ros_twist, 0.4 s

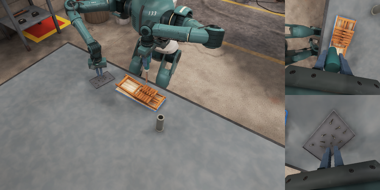R 410 -154 795, 0 0 -100, 67 -74 0, 10. L 327 165 992, -1 1 -100, 100 1 -1, 34. Base. Camera 1038 621 1704, -53 -37 -76, -57 82 0

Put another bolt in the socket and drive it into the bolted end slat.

right_twist: {linear: {x: 0.000, y: 0.003, z: -0.038}, angular: {x: 0.00, y: 0.00, z: 0.04}}
right_gripper: {position: 0.010}
left_twist: {linear: {x: 0.000, y: -0.007, z: -0.038}, angular: {x: 0.00, y: 0.00, z: 0.00}}
left_gripper: {position: 0.000}
cmd_vel: {linear: {x: 0.000, y: 0.000}, angular: {z: 0.000}}
